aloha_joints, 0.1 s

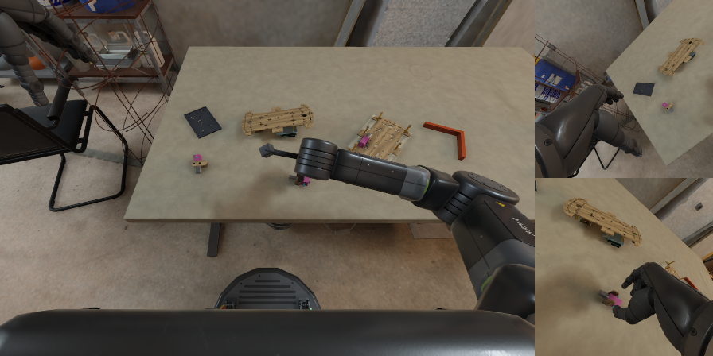R joints 57 33 -74 119 24 -100 87, 436 -102 71, 0 -1 -100, 97 -24 0, 23, tips 15 20 124, 15 74 125, 6 43 74, -10 40 66, -21 39 59. L joints 85 70 -40 116 85 -98 31, 412 329 386, 0 0 -100, -98 17 0, 96, tips 15 12 123, 21 -106 124, 4 -106 125, -13 -107 122, -28 -104 102. Torso joints 272. Base. Head 0 55. Camera 91 1 587, 53 0 -85, 0 -100 0
[1.479, 1.230, -0.691, 2.023, 1.484, -1.718, 0.538, 1.00, 0.015, 0.012, 0.123, 0.021, -0.106, 0.124, 0.004, -0.106, 0.125, -0.013, -0.107, 0.122, -0.028, -0.104, 0.102, 0.999, 0.569, -1.296, 2.080, 0.416, -1.752, 1.521, 0.24, 0.015, 0.020, 0.124, 0.015, 0.074, 0.125, 0.006, 0.043, 0.074, -0.010, 0.040, 0.066, -0.021, 0.039, 0.059, 0.272, 0.000, 0.000, 0.000, 0.001, 0.959]

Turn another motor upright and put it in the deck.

[1.480, 1.230, -0.691, 2.023, 1.485, -1.718, 0.538, 1.00, 0.015, 0.012, 0.123, 0.021, -0.106, 0.124, 0.004, -0.106, 0.125, -0.013, -0.107, 0.122, -0.028, -0.104, 0.102, 0.977, 0.556, -1.328, 2.046, 0.376, -1.717, 1.537, 0.10, 0.016, 0.031, 0.122, 0.016, 0.064, 0.123, 0.006, 0.043, 0.071, -0.010, 0.040, 0.063, -0.020, 0.039, 0.056, 0.272, 0.000, 0.000, 0.000, 0.001, 0.959]
